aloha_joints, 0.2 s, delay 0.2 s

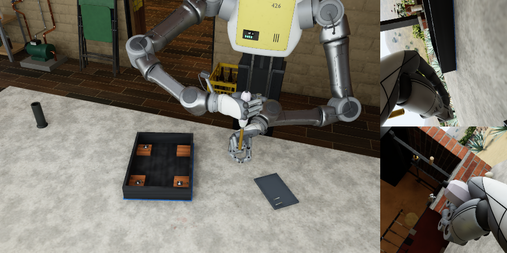R joints 59 43 -78 97 17 29 140, 562 79 341, -59 80 6, 81 59 3, 0, tips 23 66 114, 22 44 69, 6 44 69, -11 40 64. L joints 17 26 -60 107 -32 -45 -5, 586 32 80, 86 22 -46, -27 96 -4, 0, tips 19 -46 122, 20 -57 123, 7 -48 71, -11 -45 63. Torso joints 754. Base. Camera 1455 127 863, -77 -25 -59, -32 95 0
[0.303, 0.450, -1.046, 1.865, -0.552, -0.786, -0.092, 0.00, 0.019, -0.046, 0.122, 0.020, -0.057, 0.123, 0.007, -0.048, 0.071, -0.011, -0.045, 0.063, 1.022, 0.753, -1.358, 1.689, 0.300, 0.512, 2.435, 0.00, 0.023, 0.066, 0.114, 0.022, 0.044, 0.069, 0.006, 0.044, 0.069, -0.011, 0.040, 0.064, 0.754, 0.000, 0.000, 0.000]

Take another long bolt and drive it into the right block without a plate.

[0.227, 0.353, -0.954, 1.669, -0.958, -0.600, 0.042, 0.00, 0.019, -0.049, 0.121, 0.021, -0.053, 0.121, 0.007, -0.048, 0.071, -0.011, -0.045, 0.063, 1.025, 0.747, -1.368, 1.680, 0.294, 0.516, 2.431, 0.00, 0.024, 0.069, 0.112, 0.023, 0.051, 0.063, 0.006, 0.047, 0.066, -0.011, 0.047, 0.057, 0.754, 0.000, 0.000, 0.000]
